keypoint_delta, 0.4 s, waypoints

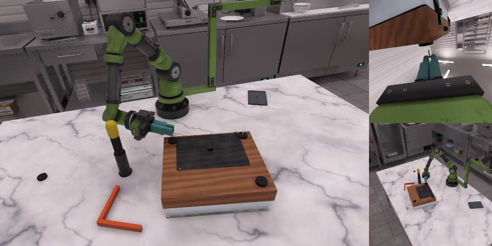R -74 446 587, 95 13 -29, 29 0 96, 6. Camera 592, -3 58 81, 100 5 0

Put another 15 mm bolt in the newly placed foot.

R500509500501499503498499494
